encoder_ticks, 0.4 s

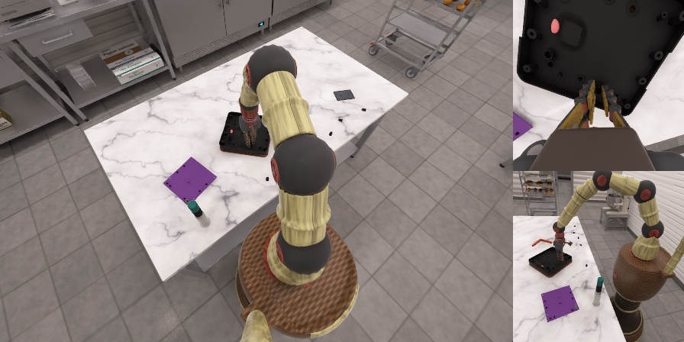R joints 25 30 42 75 0 33 -2, 580 -251 61, 0 0 -100, -39 -92 0, 14. Torso joints 269. Base. Camera 30 147 982, 38 -30 -88, -62 -78 0
2329,2389,2523,2900,2050,2425,2026,14,269,0,0,2048

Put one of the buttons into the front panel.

2329,2390,2524,2901,2050,2422,2026,9,269,0,0,2048
